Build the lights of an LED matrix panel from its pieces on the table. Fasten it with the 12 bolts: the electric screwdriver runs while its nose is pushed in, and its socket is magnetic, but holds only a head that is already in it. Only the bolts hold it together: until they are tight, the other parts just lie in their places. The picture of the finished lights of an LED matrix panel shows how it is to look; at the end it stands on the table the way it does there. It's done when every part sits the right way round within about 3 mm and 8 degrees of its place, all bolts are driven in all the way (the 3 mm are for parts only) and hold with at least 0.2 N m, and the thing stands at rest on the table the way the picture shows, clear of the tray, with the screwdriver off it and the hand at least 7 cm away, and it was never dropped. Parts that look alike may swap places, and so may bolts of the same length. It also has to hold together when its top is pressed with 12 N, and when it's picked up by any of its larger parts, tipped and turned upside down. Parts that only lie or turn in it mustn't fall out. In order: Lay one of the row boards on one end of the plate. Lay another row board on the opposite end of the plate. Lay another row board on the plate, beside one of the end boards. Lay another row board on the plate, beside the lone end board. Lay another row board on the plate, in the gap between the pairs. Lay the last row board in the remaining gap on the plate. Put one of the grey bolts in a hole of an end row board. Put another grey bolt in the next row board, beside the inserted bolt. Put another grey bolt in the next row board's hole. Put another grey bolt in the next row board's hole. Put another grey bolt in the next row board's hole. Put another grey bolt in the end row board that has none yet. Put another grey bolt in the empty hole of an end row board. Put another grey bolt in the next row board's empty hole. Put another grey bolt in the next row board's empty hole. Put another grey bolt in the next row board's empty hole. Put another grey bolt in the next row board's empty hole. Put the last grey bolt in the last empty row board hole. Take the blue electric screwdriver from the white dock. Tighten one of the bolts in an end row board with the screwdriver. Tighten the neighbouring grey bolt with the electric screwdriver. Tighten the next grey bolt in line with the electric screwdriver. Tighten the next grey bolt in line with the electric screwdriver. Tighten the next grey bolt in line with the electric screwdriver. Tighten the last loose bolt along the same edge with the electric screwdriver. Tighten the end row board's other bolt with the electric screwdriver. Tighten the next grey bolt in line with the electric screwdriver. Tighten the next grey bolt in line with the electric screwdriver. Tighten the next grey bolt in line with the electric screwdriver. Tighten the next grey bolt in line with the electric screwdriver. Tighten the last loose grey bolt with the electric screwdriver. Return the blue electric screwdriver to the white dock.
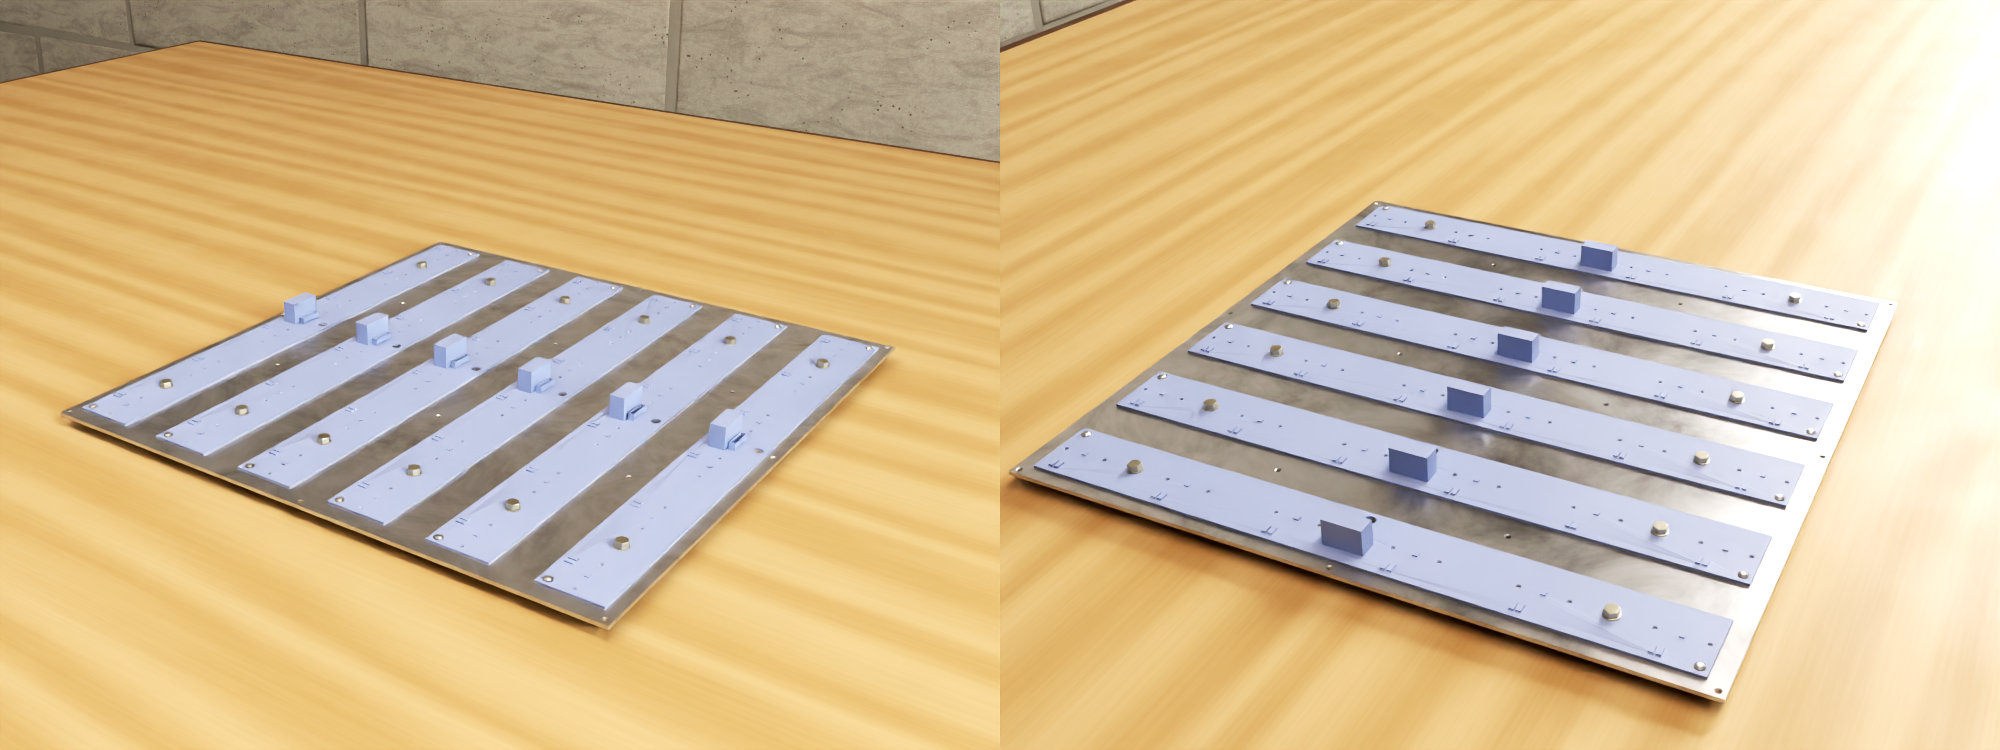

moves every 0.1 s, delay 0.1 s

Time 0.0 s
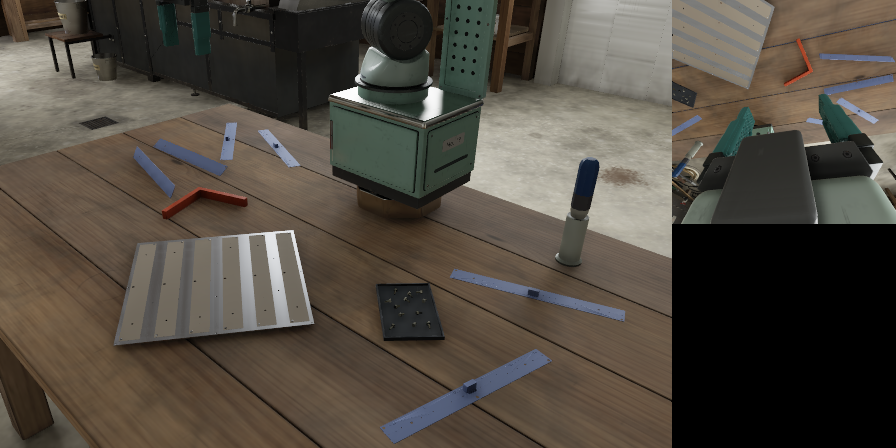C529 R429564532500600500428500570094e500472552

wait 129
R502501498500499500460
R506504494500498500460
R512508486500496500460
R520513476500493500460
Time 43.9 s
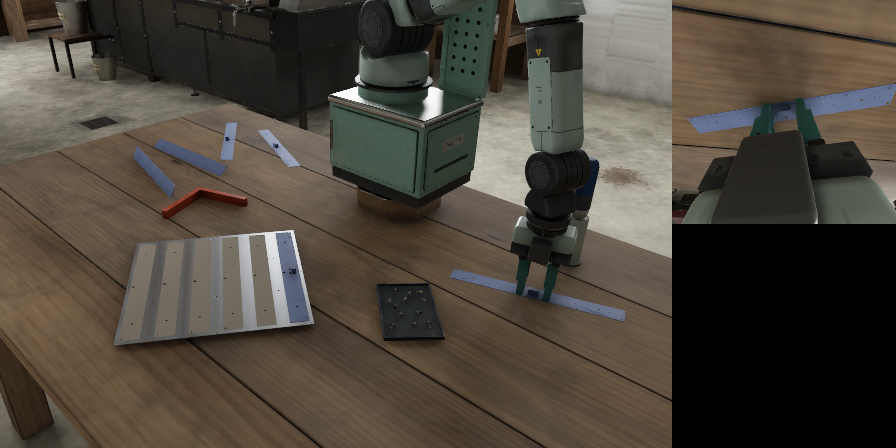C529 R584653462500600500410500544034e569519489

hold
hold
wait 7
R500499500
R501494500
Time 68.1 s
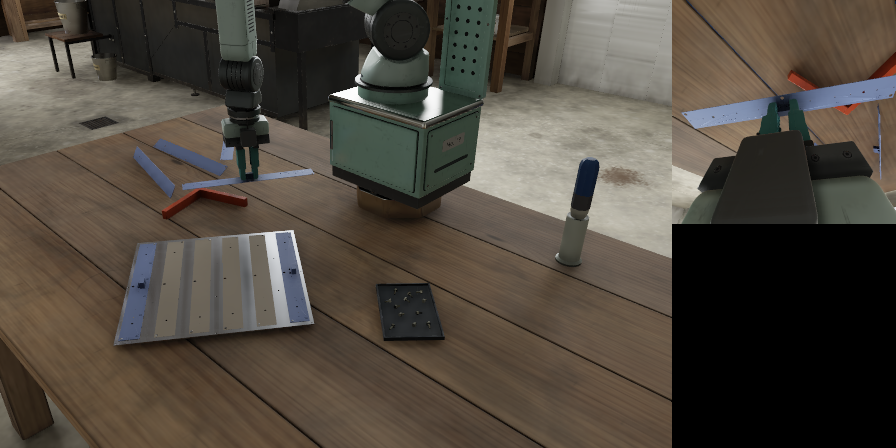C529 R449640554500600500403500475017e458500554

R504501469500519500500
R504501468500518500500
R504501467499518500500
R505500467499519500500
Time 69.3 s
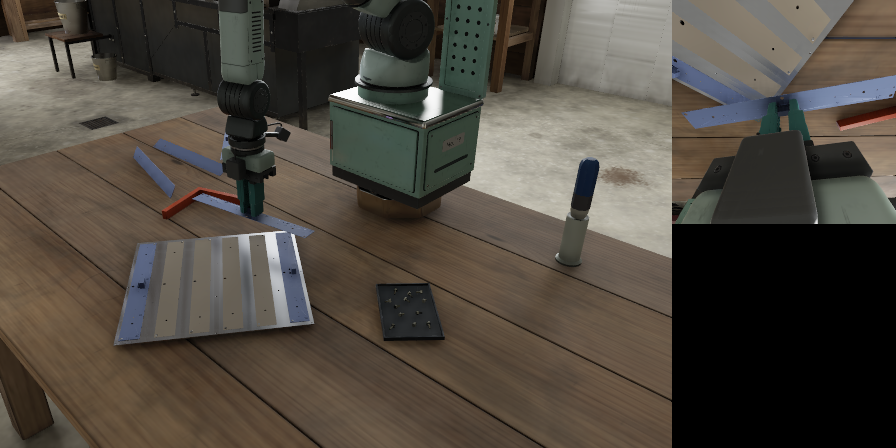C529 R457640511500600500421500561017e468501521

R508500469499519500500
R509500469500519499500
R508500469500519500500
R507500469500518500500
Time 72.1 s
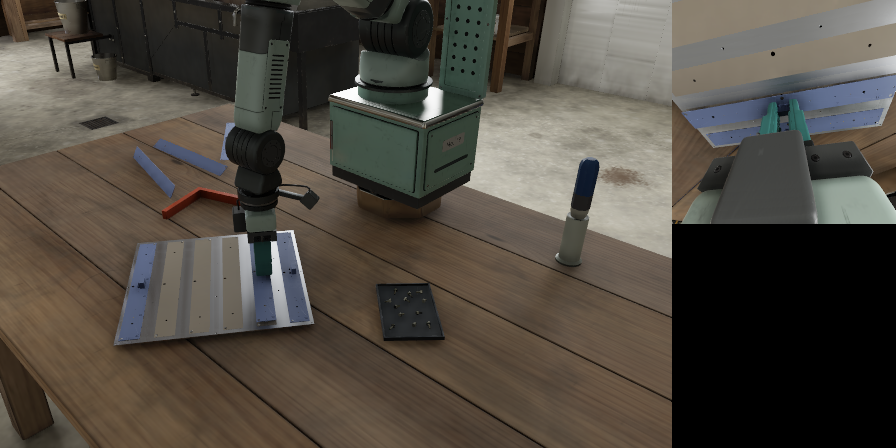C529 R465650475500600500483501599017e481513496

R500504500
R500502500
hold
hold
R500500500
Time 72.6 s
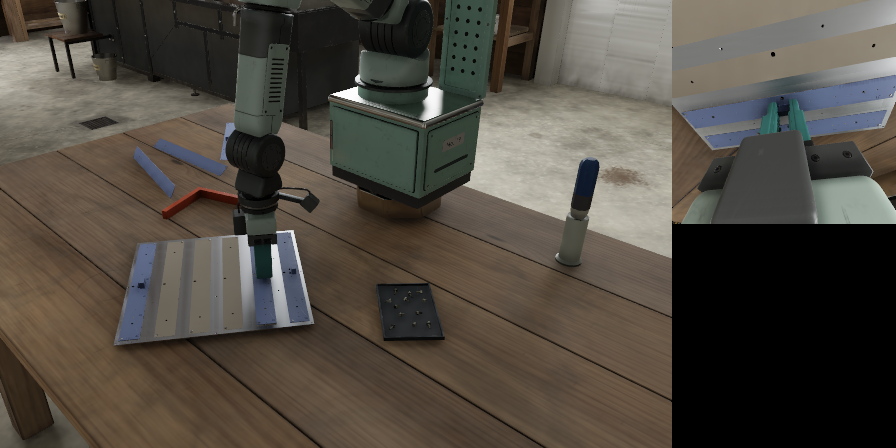C529 R465651475500600500483500599017e481514496

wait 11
R500500500501500501514
R500500500501500501511
R500500499500500500500
R500500500
hold
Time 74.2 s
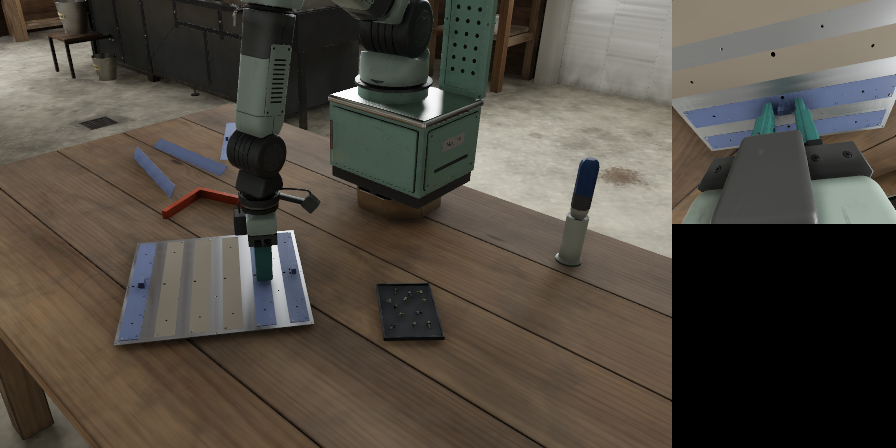C529 R465651475499600500483500599028e482514495

hold
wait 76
R500496500
R500489500500500500506
R498481508
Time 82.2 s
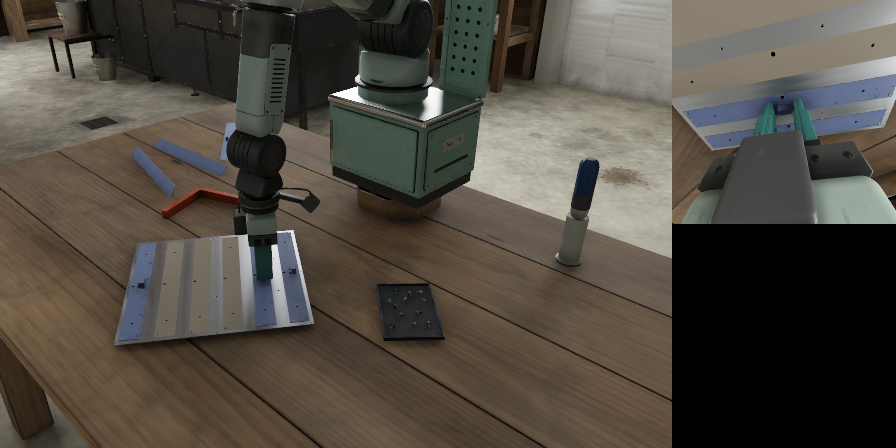C529 R465650475499600500483500599028e482514495

R495476522
R490478535
R487487545
R486495551500501500500
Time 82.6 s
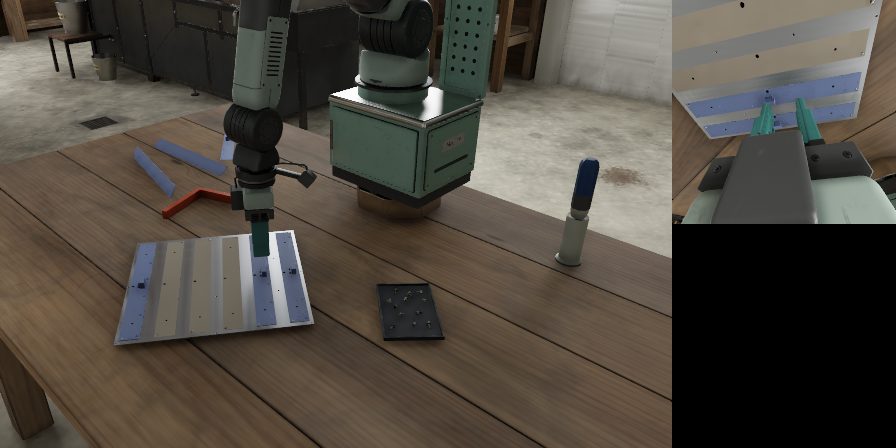C529 R463641484499600500483500599034e481505503

R487500552
R487501552
R487500552
R487500552501501499500
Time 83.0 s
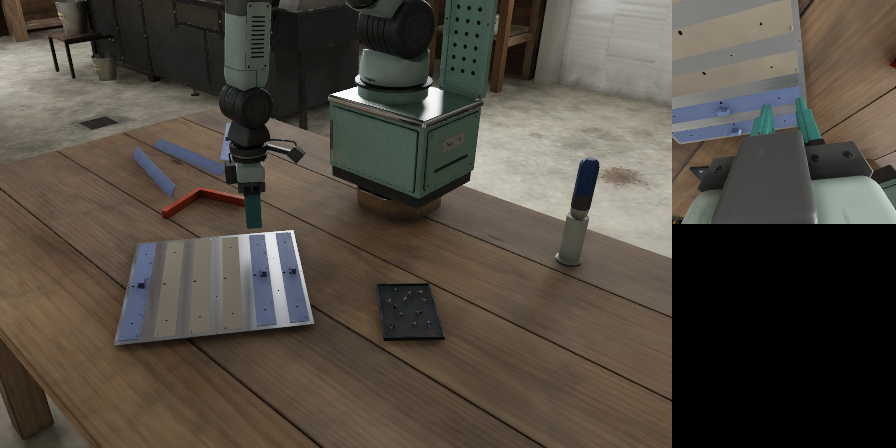C529 R457640509499600500484500599034e469501521

R487501553
R487501554500501500500
R487500555
R486500553
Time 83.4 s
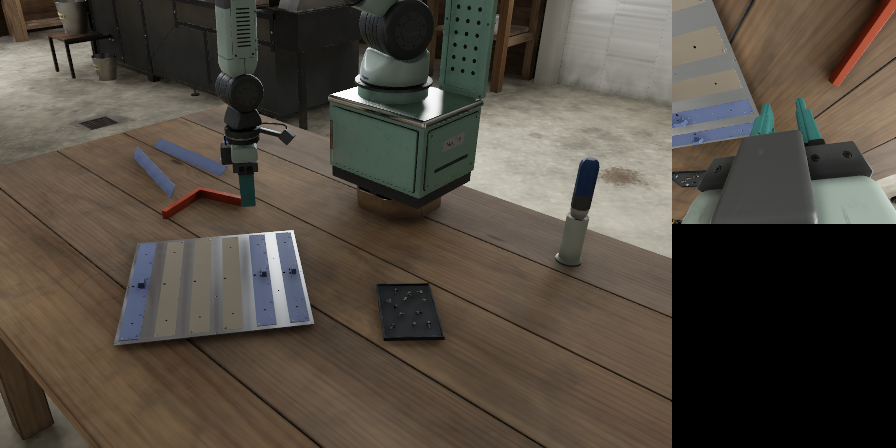C529 R452640530500600500485500599034e462501534

R485500552
R485501551500501500500
R486501551
R487500551
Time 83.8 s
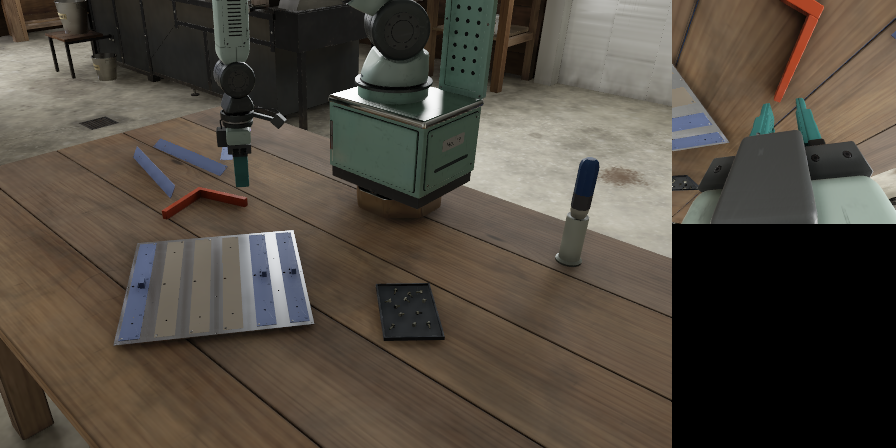C529 R445640556500600499486501599034e457501560

R486499551501501500500
R486499553
R486500552
R486500553
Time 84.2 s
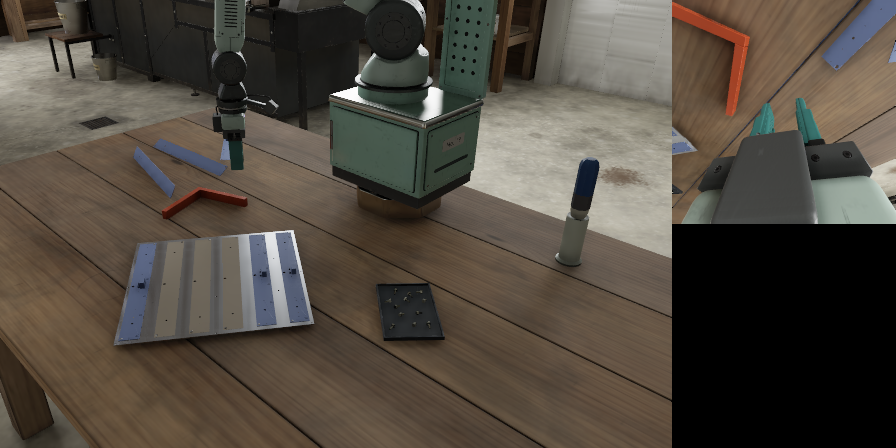C529 R440640576500600500487500599034e458502576

R486499554500501501500
R486499554e514509547
R486500551500501500500
R486500552
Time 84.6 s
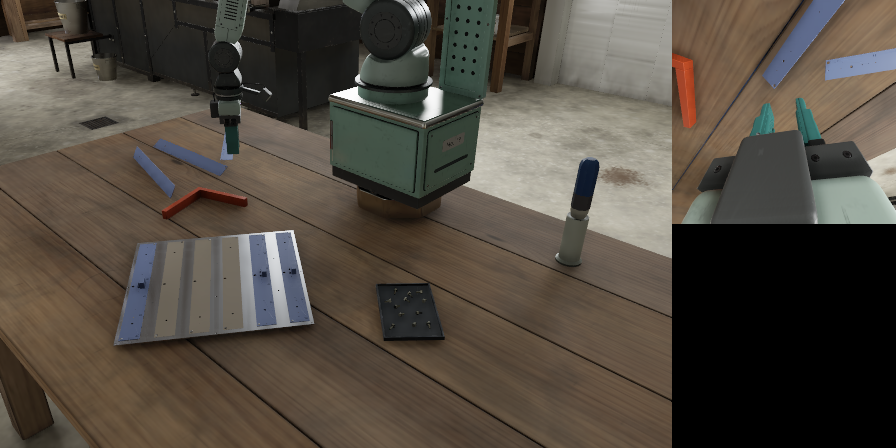C529 R433640602500600500488500599034e464506601

R487500551
R488499551
R487499551500501500500
R487499551
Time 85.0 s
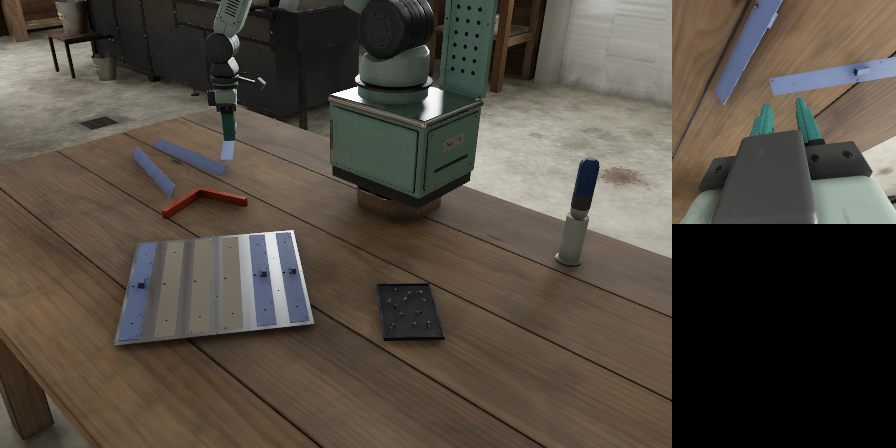C529 R428640624500600500489500599034e470513615

R487500551
R488502546
R490505535
R494508524501501500500
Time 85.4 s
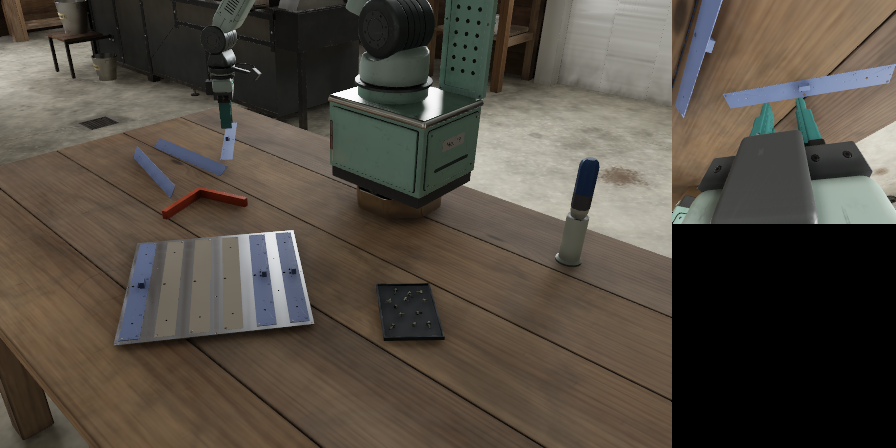C529 R423640643500600499489501599034e472520623

R497510511
R499508503
hold
hold
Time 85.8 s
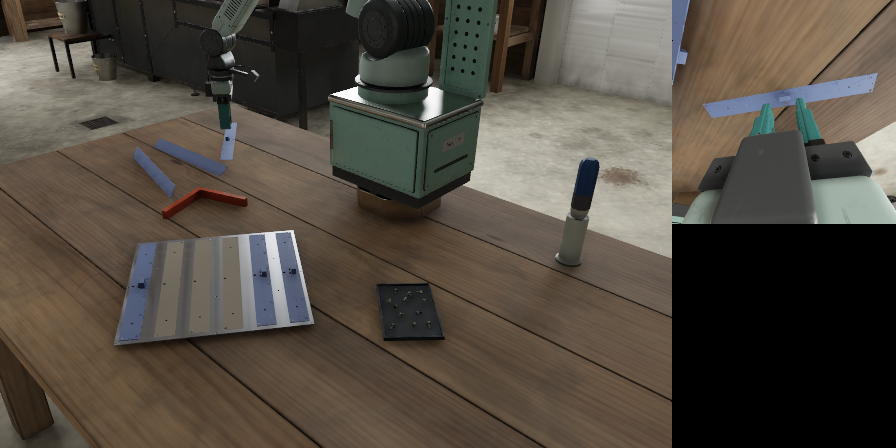C529 R421643650500600500490500599034e472526625

R500500500
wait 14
R500502500
R500509500
R501515501
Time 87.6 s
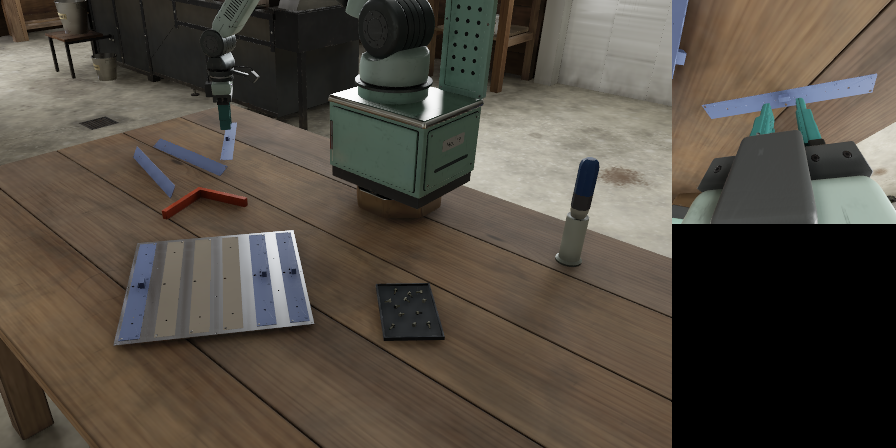C529 R421644650500600500490500599034e472526625

R501517500
R500516500e500512505
R500514499
R500509500
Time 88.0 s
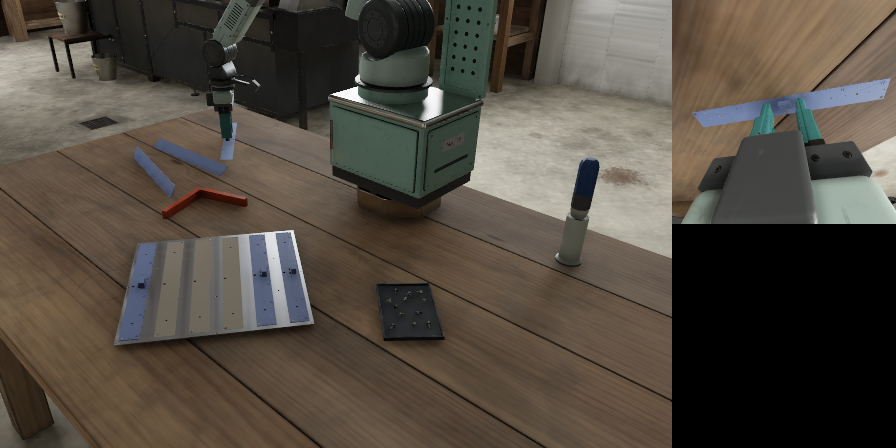C529 R421651650500600500490500599034e471531627

hold
hold
R500500500500500500466
hold
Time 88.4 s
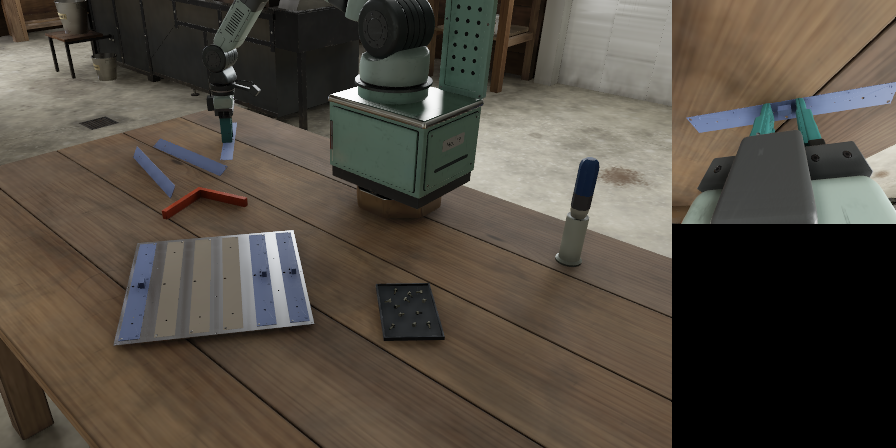C529 R421653650500600500490500599034e470533627

hold
hold
hold
hold
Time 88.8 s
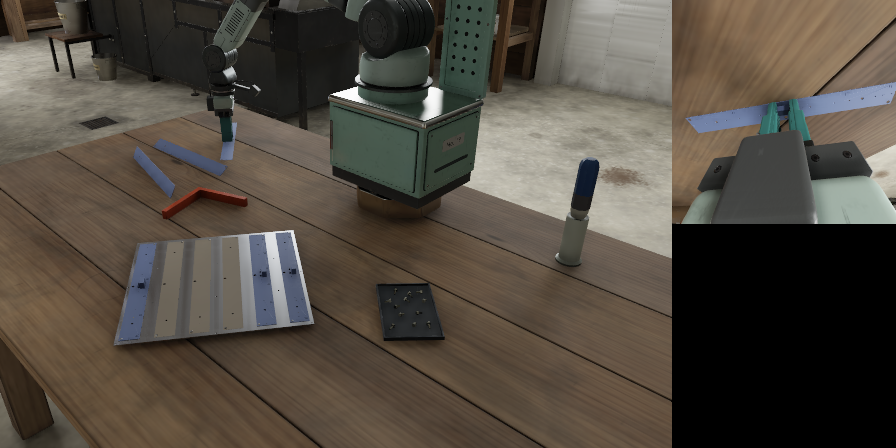C529 R421653650500600500490500599017e470533627

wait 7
R500494500
R500487500
R500477494500497500500
R500470484500492500500
R500474474500487500500
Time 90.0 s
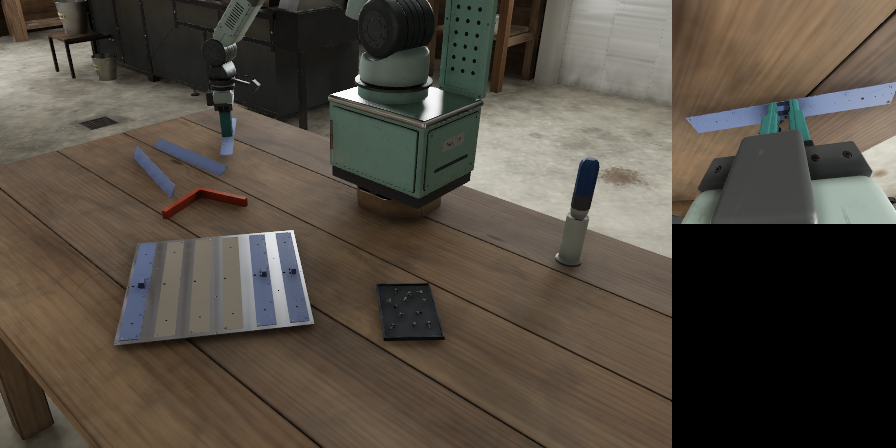C529 R421646648500600500487499599017e472525625

R502485466499483500500
R503494462499481500500
R501497461500480500500
R501499461500480500500
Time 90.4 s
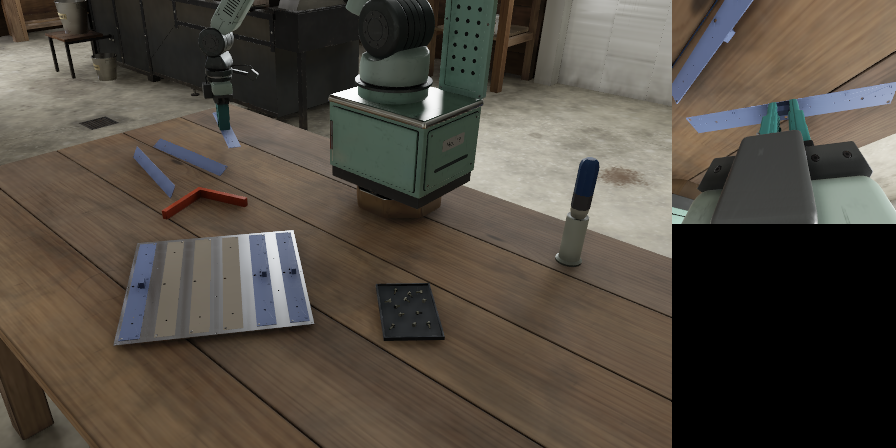C529 R422640633500600500462500592017e471517619

R501500463500481500500
R501501463500481500500
R501500461500481499500
R500499462499481500500
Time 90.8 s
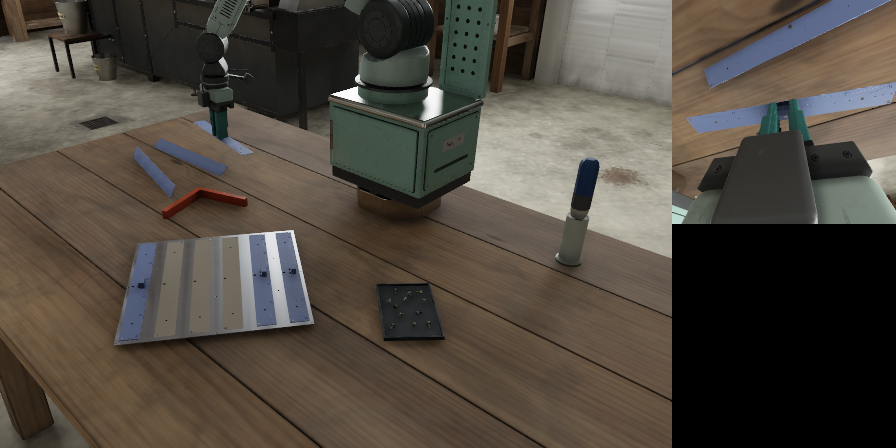C529 R422640617500600500437499577017e467513612

R500499462499481500500
R501499463500481500500
R502498464500481500500
R502499462500481500500
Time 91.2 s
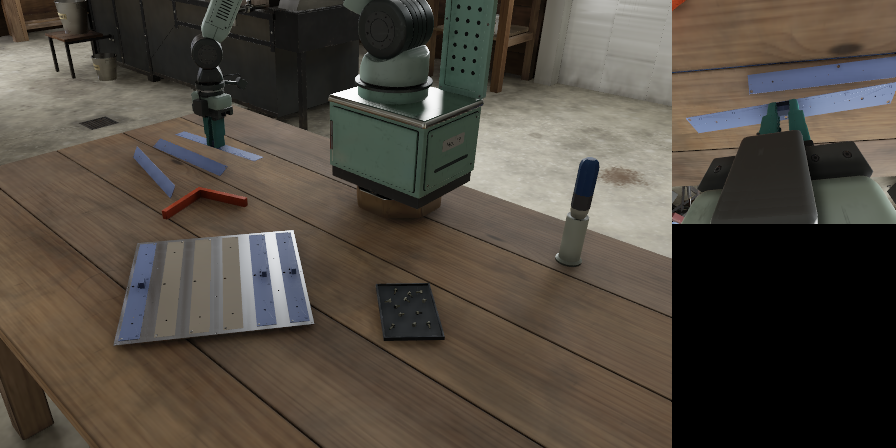C529 R422640602500600500419500559017e465511607

R502500463500481500500e492497483
R502500463500481500500
R501500463500481500500
R501501463500481500500
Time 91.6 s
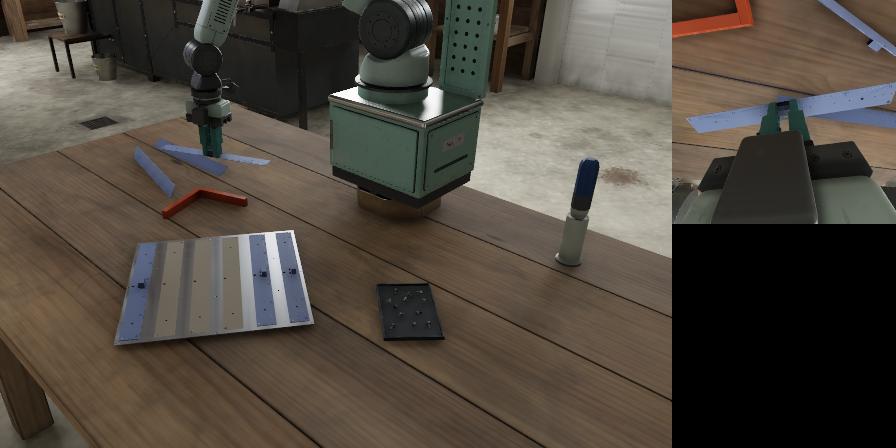C529 R423639584500600500405500530017e460509596

R501501462500481500500
R501501462500481500500
R501501461500481500500
R501501463500481500500
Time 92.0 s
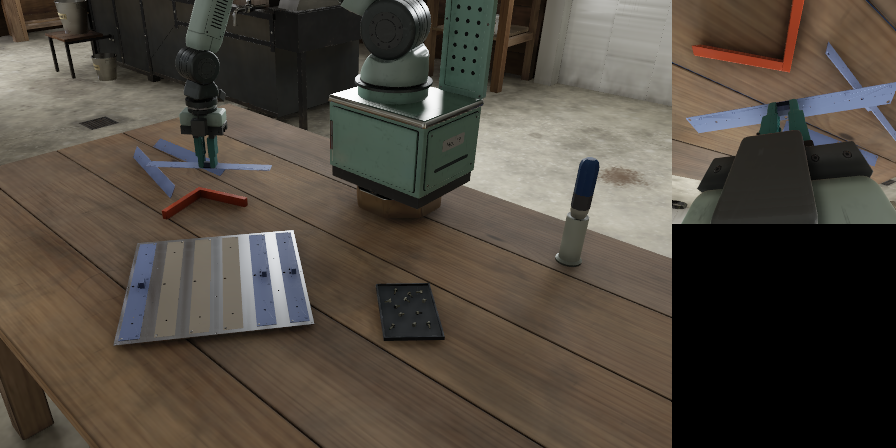C529 R424640569500600500400500504017e456509589

R500500464500482500500
R501500462499481500500e493505486
R502500464500481500500
R501500463500481500500
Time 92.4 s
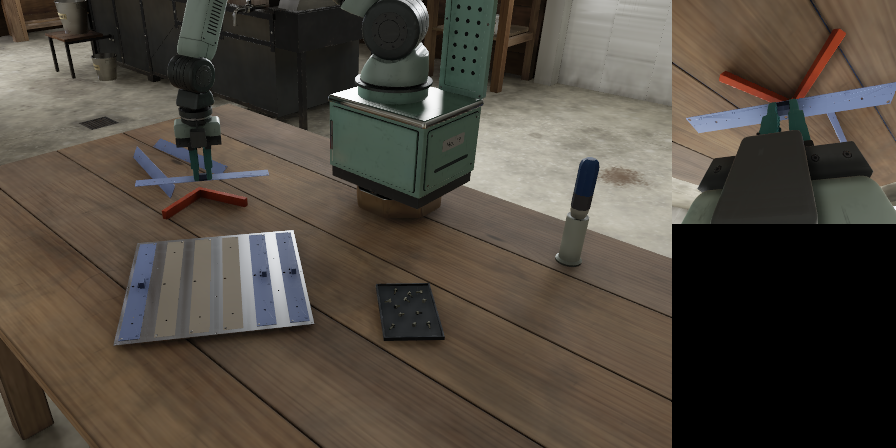C529 R424640553500600500403500476017e453510581

R500500463500481500500
R501500462500481500500
R501500462500481500500
R501500462500481500500
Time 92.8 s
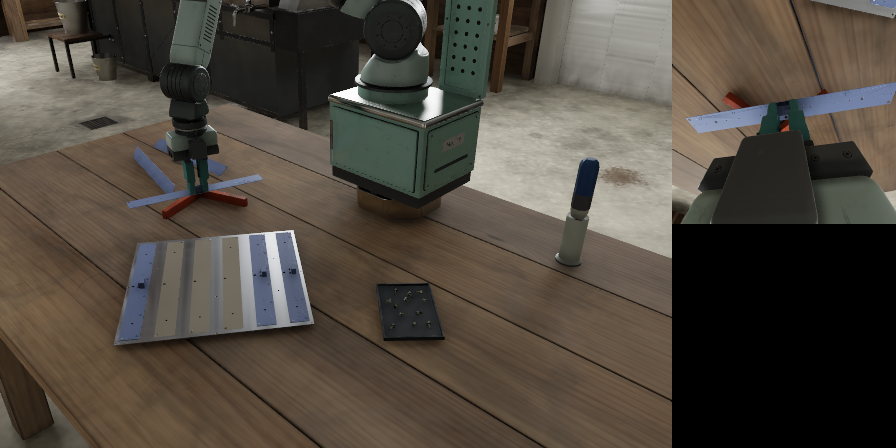C529 R424640536500600500414500449017e450513572

R501500462500481500500
R501499462499481500500
R502499463499481500500
R502500463500481500500e494513483
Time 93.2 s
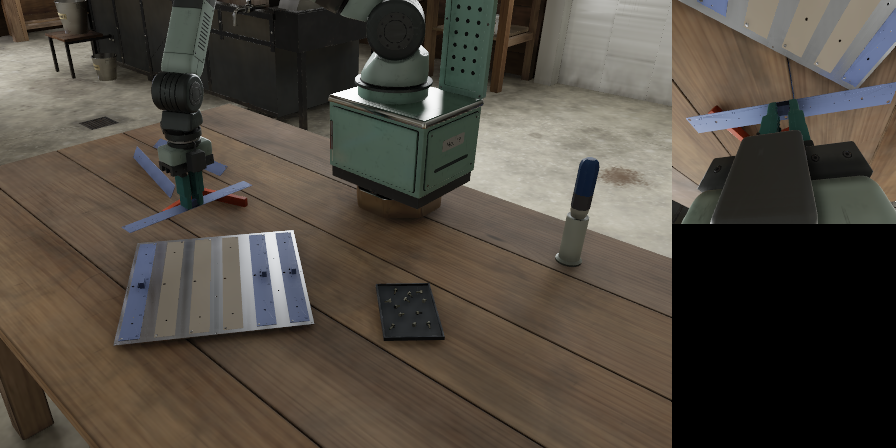C529 R425640518500600500435500424017e446517562

R502502463500481500500
R501502463500481500500
R501501462500481500500
R501500462500481501500
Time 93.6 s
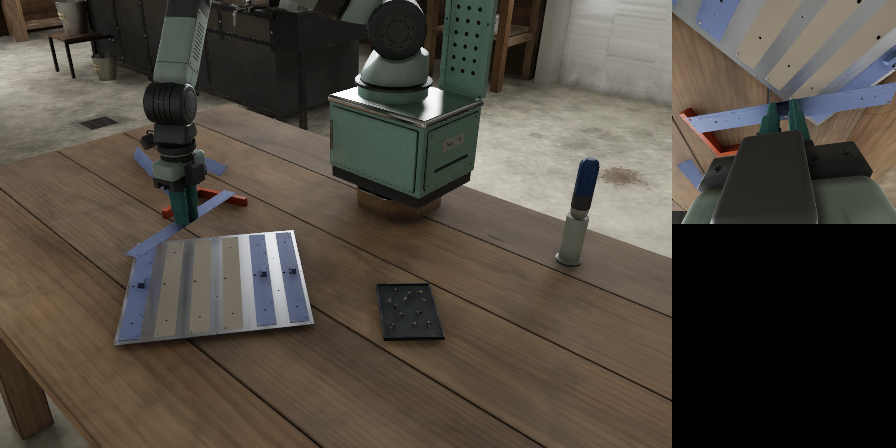C529 R425640501500600500460500408017e444524554

R502499463499481501500
R502500463500481500500
R500501461500481500500
R501502461500481500500
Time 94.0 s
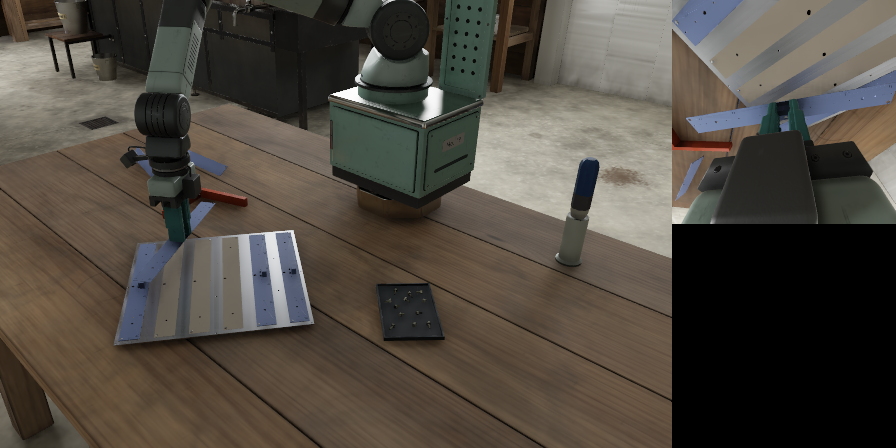C529 R426640487500600500484500401017e443528546

R502503463499482500500
R502508469499485500500
R501514477500488500500e499522483
R500514487500493501500
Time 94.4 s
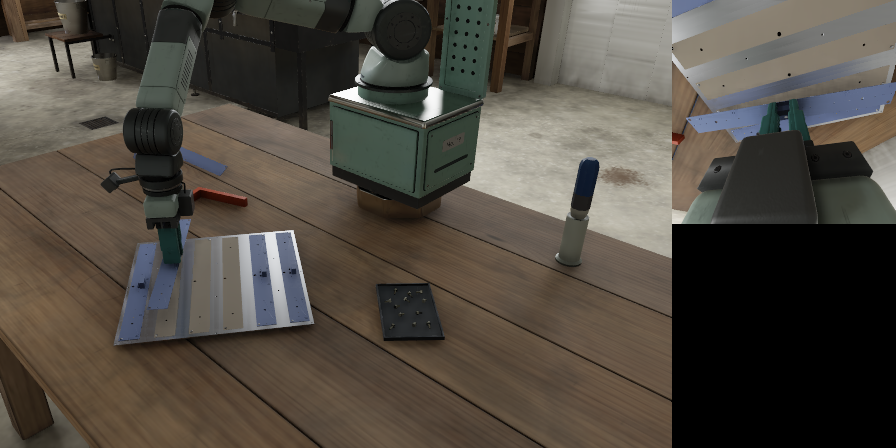C529 R426642472500600500511500401017e443536536

R500512496
R500508499
hold
hold
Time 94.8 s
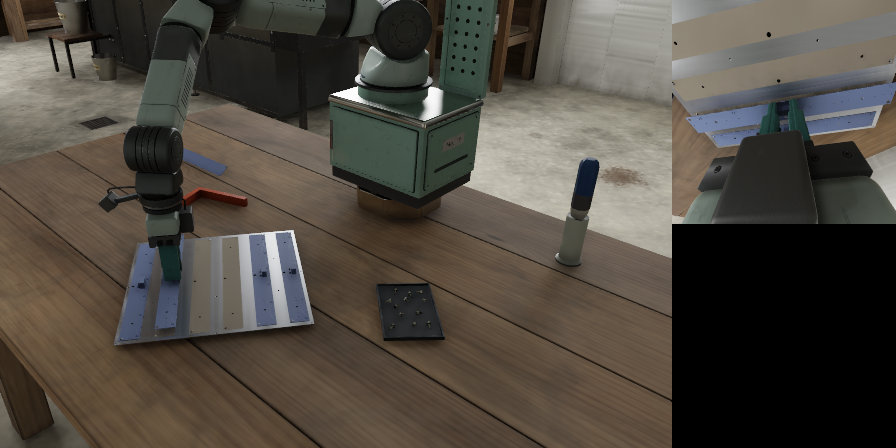C529 R427647468500600500517500401017e443541532

hold
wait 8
R499503501
R498506502
R499507501
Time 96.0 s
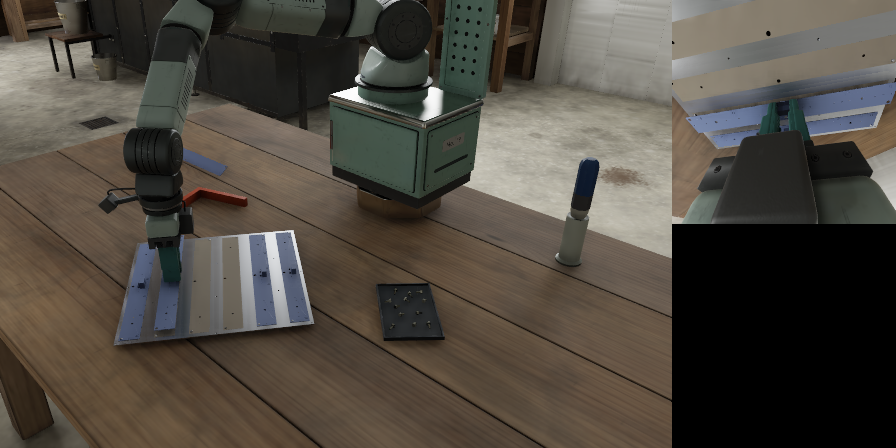C529 R426649469500600500517500401017e442542533

R499505500
R500504500
R500504500
hold
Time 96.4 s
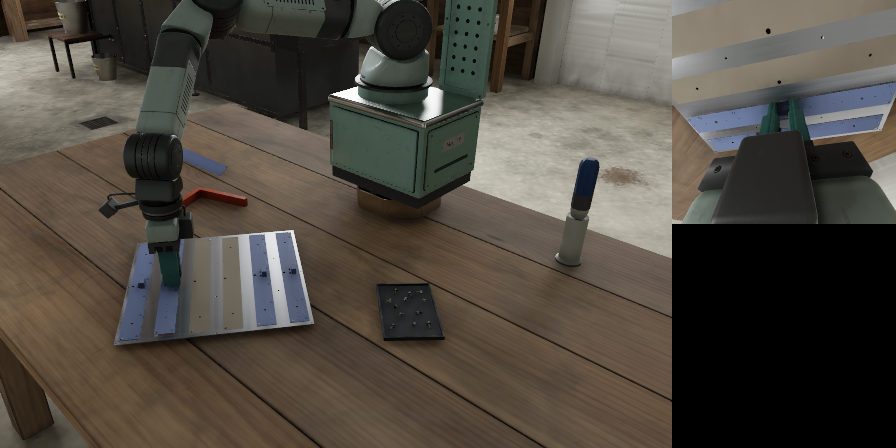C529 R426651469500600500517500401017e442543532

R500501500
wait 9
R500500500500500500515
R500500500500500500511
hold
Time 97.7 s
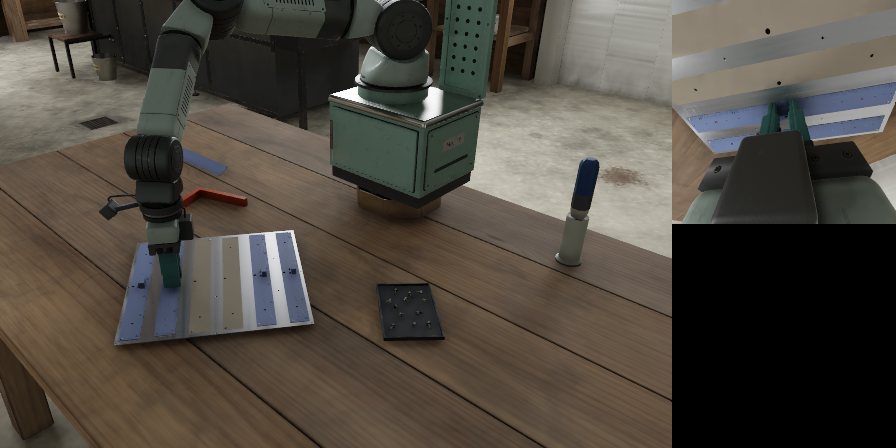C529 R426651469500600500517500401025e442543532

hold
hold
hold
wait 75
R500497500
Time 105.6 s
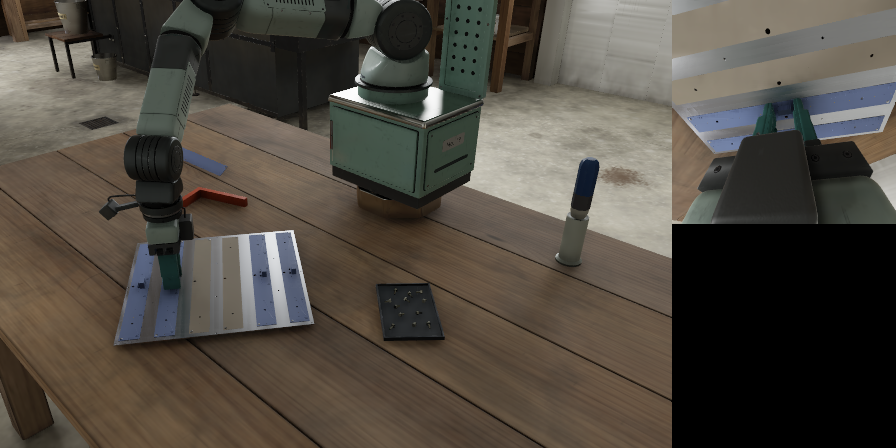C529 R426651468500600500517500401028e442543532

R500491500
R499483504500501500500
R496473513500504500500
R492472526500508500500e498476527
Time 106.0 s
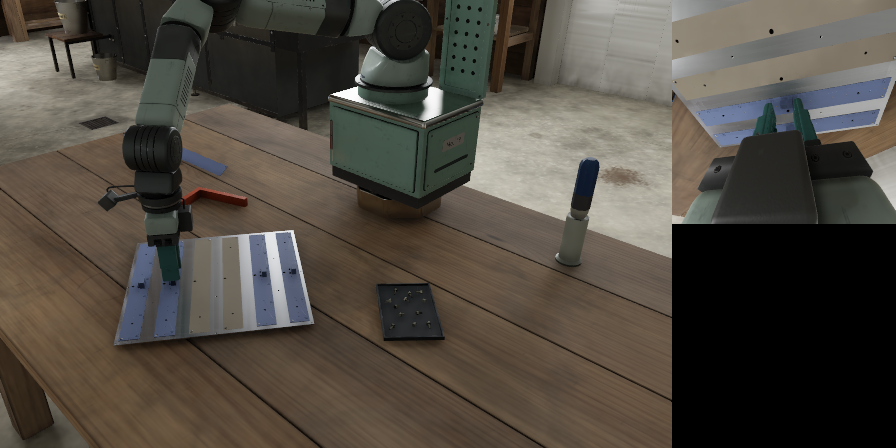C529 R425644471499600500514500401028e443537535

R488481539500512499500
R485492549500515499500
R484497550500515500500
R483499552500515500500
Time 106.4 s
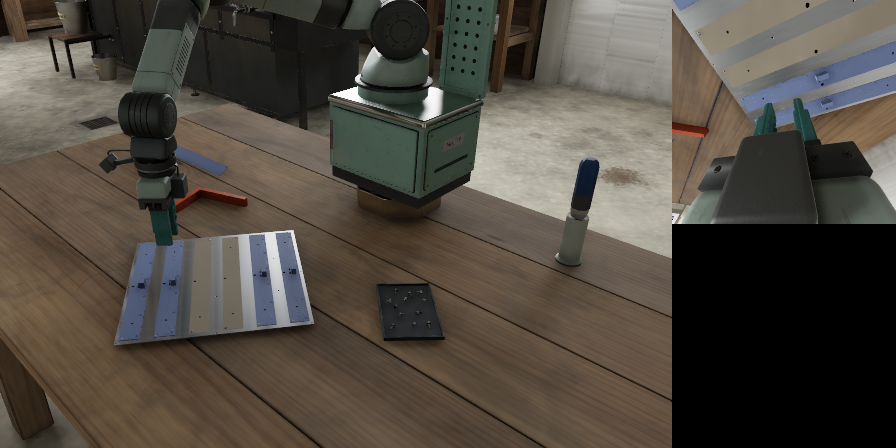C529 R419638490500600500494500400028e442529551

R483500552500515500500
R483500552500515500500e501494536
R483501550500515500500
R483502550500516499500
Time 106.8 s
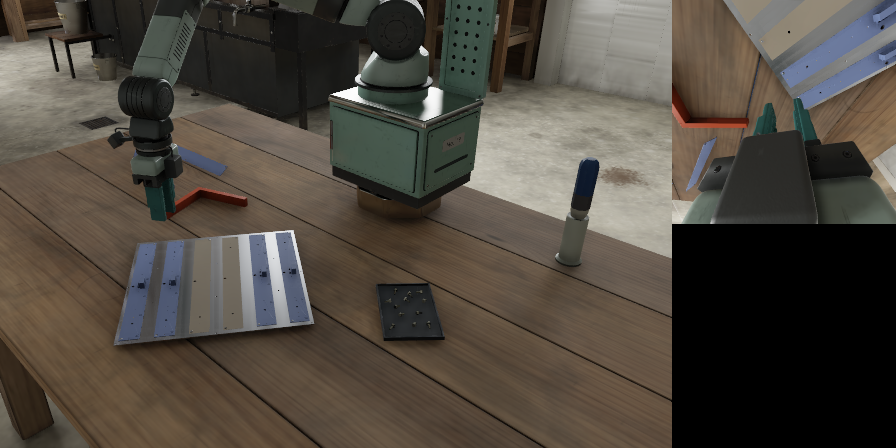C529 R413638510500600499474499403028e442526563

R484501550501516499500
R484500549501515500500
R483500551500515500500e506499532
R483500551500514500500
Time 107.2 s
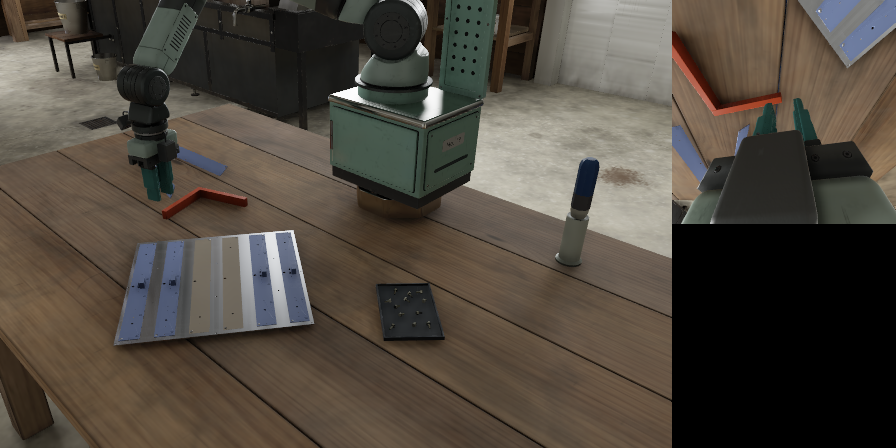C529 R405639535500600500450500414028e445525580

R484499551500515500500
R484499550500515500500
R484499550500515500500e507505527
R483500552501515500500
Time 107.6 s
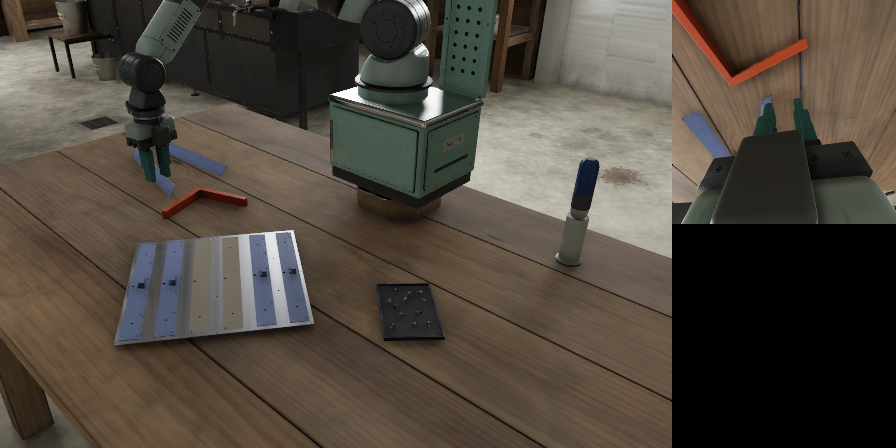C529 R399639555500600499433500425028e448525589

R484500548500515500500
R485501545500514500500
R488503536500511500500
R491505526501508500500
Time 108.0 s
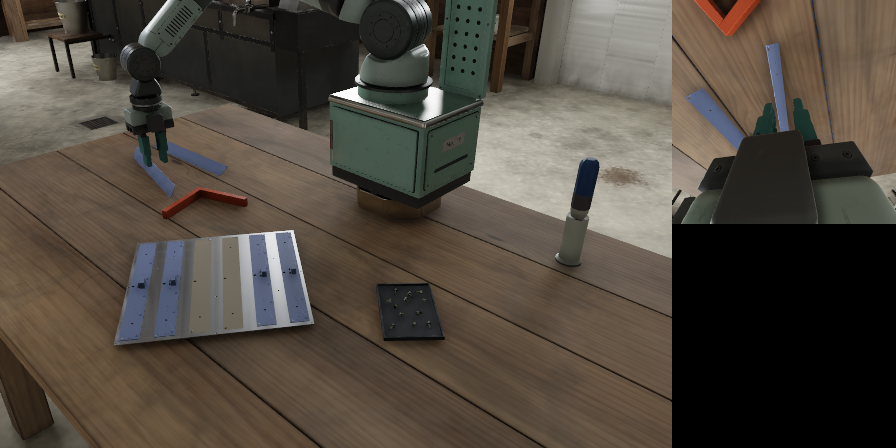C529 R392639575500600499419500441028e450528599

R495507514
R498507505
hold
R500501500
